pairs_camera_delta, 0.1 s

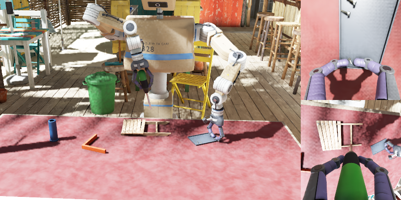R -28 -73 1687, 23 92 32, 97 -19 -14, 28, tips 0 -22 145, 0 23 146. L 342 207 1704, -1 93 37, -47 -33 82, 11, tips 0 14 130, 0 -13 130. Base. Camera 828, 0 -93 -37

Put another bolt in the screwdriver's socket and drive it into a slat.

R: position x=+0 y=-1 z=+0 grip=-15 thumb thumb_x=+0 thumb_y=+26 thumb_z=-12 index index_x=+0 index_y=-39 index_z=-21 | L: position x=+1 y=+2 z=+2 rotation rx=+0.1 ry=+0.0 rz=+0.0 grip=+2 thumb thumb_x=+0 thumb_y=+0 thumb_z=+0 index index_x=+0 index_y=-1 index_z=+0 | base forward=+0 left=+0 turn_left=+0.0
